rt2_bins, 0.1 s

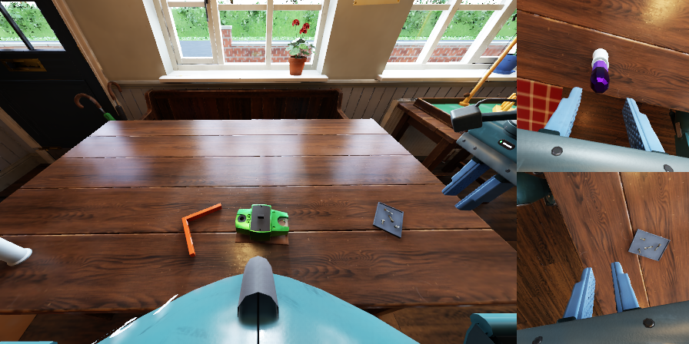R 301 -351 283, 0 0 -100, 100 -7 0, 22. L 301 679 274, 1 -1 -100, 2 -100 1, 51. Base. Head 0 43. Camera 112 0 518, 73 0 -68, 0 -100 0

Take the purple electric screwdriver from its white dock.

0 128 128 128 128 128 128 205 129 129 124 128 128 136 137 128 128 128 128 128
